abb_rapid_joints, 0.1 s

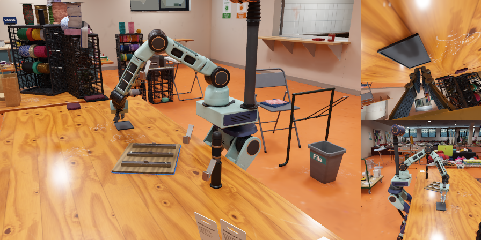R joints 7 53 -16 98 -60 46 -43, 463 -375 59, -18 -76 -62, 97 -23 0, 6. Torso joints 305. Base. Camera 881 1400 620, -39 -86 -31, -91 42 -2
MoveAbsJ [6.6,52.7,-15.8,98.0,-60.4,46.4,-42.8], vmax, fine, tool0;
g_MoveTo 5.9;
Set_torso [304.7];
Set_base [0.0,0.0,0.0];

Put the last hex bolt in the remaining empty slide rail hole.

MoveAbsJ [7.8,48.3,-11.2,98.7,-54.1,48.5,-47.8], vmax, fine, tool0;
g_MoveTo 3.6;
Set_base [0.0,0.1,0.0];
